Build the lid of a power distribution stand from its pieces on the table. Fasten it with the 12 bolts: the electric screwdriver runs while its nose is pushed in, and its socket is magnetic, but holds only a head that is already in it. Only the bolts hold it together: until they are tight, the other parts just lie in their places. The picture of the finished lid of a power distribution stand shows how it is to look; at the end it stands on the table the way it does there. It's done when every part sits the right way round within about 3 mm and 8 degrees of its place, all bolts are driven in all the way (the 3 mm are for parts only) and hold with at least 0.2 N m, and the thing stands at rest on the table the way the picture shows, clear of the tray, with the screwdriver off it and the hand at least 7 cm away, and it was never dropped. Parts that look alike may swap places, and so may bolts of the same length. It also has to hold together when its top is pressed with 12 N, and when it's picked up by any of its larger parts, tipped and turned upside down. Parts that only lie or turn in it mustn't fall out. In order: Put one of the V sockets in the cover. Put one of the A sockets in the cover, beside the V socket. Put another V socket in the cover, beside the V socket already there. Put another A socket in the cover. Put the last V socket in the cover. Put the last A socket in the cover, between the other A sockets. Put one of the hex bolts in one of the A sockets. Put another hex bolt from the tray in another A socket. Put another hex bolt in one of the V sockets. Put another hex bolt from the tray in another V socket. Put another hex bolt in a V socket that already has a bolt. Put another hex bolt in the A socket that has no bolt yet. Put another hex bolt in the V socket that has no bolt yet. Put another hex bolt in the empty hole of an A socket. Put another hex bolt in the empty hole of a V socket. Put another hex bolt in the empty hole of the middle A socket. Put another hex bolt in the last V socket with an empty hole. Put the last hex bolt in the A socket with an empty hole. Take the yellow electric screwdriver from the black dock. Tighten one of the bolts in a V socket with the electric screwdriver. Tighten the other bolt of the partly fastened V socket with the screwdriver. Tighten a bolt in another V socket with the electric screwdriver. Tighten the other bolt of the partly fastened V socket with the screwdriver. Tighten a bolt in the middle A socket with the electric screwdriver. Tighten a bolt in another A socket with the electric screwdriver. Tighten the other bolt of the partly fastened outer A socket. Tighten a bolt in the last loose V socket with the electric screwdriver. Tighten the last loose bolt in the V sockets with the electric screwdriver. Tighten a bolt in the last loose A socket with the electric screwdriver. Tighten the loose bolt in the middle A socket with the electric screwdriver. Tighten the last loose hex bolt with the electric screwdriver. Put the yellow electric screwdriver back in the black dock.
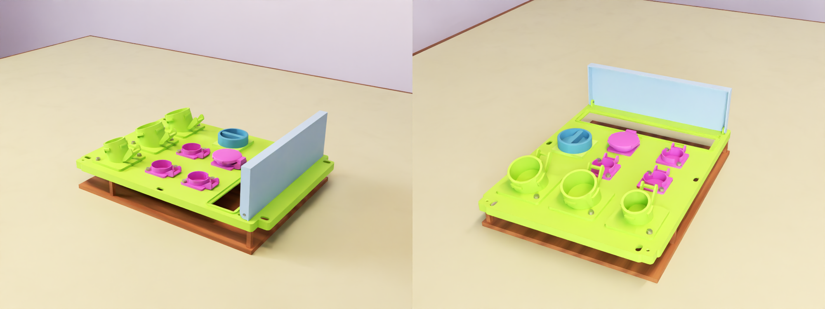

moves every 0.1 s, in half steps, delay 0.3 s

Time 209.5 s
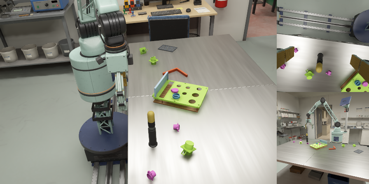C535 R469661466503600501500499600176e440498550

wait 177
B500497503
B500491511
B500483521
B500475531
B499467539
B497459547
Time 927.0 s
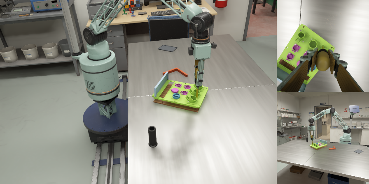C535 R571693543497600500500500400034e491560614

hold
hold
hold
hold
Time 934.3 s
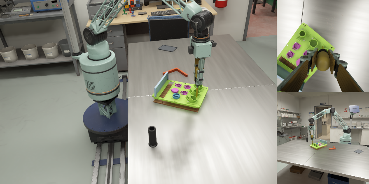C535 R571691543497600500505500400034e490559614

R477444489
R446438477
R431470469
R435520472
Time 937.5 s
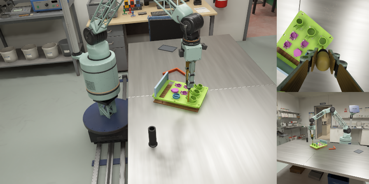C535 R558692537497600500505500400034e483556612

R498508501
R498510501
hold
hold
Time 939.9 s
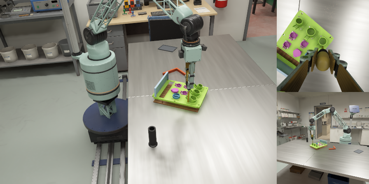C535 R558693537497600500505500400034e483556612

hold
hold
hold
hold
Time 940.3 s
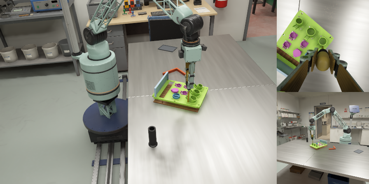C535 R558693537497600500505500400034e483556612

hold
hold
hold
hold
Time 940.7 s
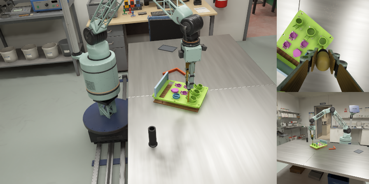C535 R558693537497600500505500400034e483556612

hold
hold
hold
hold
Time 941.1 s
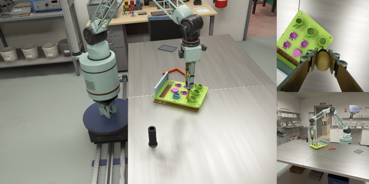C535 R558693537497600500505500400034e483556612

hold
hold
hold
hold
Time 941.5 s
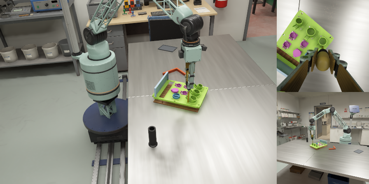C535 R558693537497600500506500400034e483556612

hold
hold
hold
hold
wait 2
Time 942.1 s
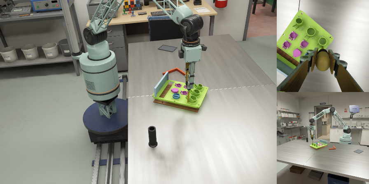C535 R558693537497600500505500400034e483556612

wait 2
R500506500
R500502500
R500498500500498500500
R500498500500492500500
R499498498500490500500
R499498498
R499494498500498500500
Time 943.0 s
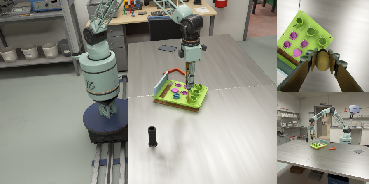C535 R558693537497600500507500400034e483556612

R500492500
R500488500
hold
hold
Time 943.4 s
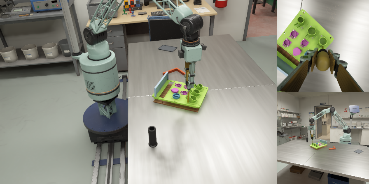C535 R558692537497600501511501401034e483556611

hold
hold
hold
hold
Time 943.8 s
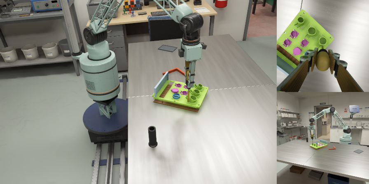C535 R558691537497600500511500401034e482555612

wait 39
R500494500
R498486501
R496468506
R491452518
R487440542
R483446564
R481470583
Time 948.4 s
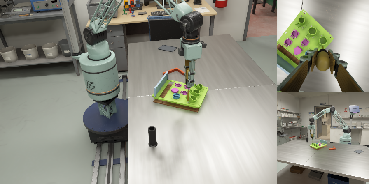C535 R557689538497600500511500401034e481554613

R482504585
R484532571
R488540548
R493536521504500503500
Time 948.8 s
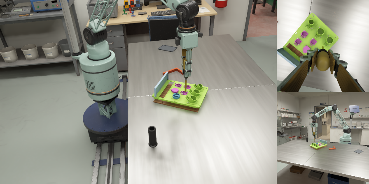C535 R554679550498600499511499401034e476544623

R498524505
R502518499
R502512499
R500508500
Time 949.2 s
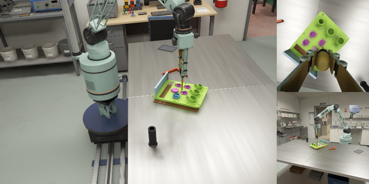C535 R552686561497600499511499401034e475541628

R500506500
R500504500
R500504500
R500502500
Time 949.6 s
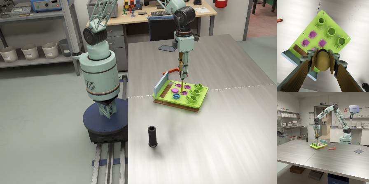C535 R552689560496600500511500401034e477543627

hold
R500500500
R500500500
R500502500
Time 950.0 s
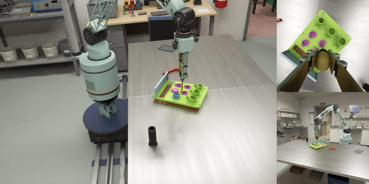C535 R552691560497600500511500401034e477543626

hold
R499502503
hold
hold
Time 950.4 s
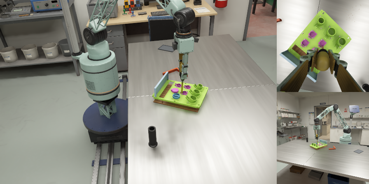C535 R552691560497600500511500401034e477543626

R498500501
hold
hold
hold
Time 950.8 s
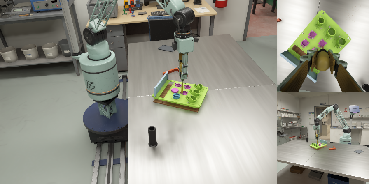C535 R552691561497600499511499401034e477543627

R500504500
R500506500
R500510500
R498512501
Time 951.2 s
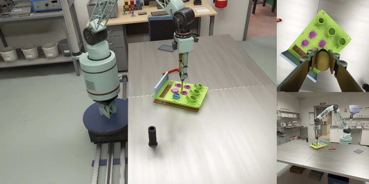C535 R552691561497600499511500401034e477543627

hold
R500510500
hold
R501512502
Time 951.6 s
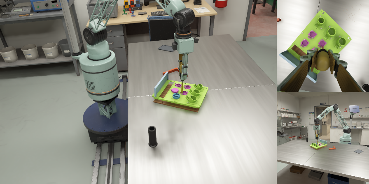C535 R552692560497600499511500401034e477543626

hold
hold
hold
hold
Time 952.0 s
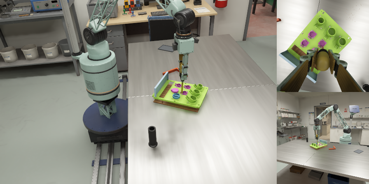C535 R552692560497600499511500401034e478544626

hold
hold
hold
hold
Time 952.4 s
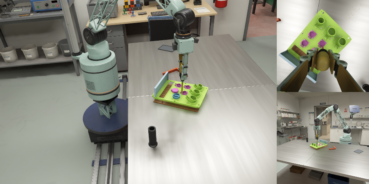C535 R552692561497600499511499401034e478543626

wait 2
R501506502
R499504503
hold
R500506504
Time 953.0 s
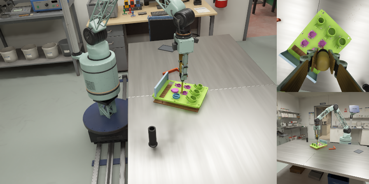C535 R552692561497600499511499401034e478543626

hold
hold
hold
hold
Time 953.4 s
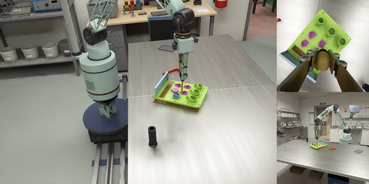C535 R552692561497600498511499401034e477543627

hold
hold
hold
R497506499
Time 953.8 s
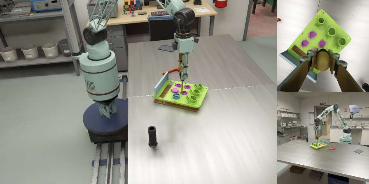C535 R552692561497600498511498401034e478543627

hold
R499508498
R499510498
R500510500
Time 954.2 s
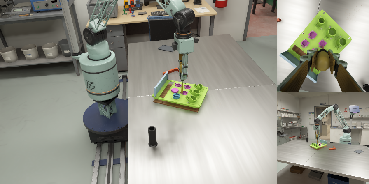C535 R552692561497600499511500401034e478543626

hold
R500508500
hold
hold
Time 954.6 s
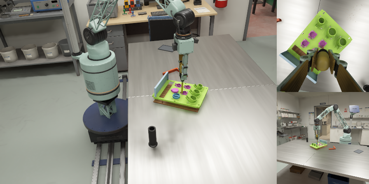C535 R552693561497600500511500401034e478544626

hold
hold
hold
hold
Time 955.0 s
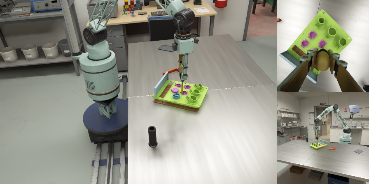C535 R552693561497600500511500401034e478544626

hold
hold
R499508498
hold
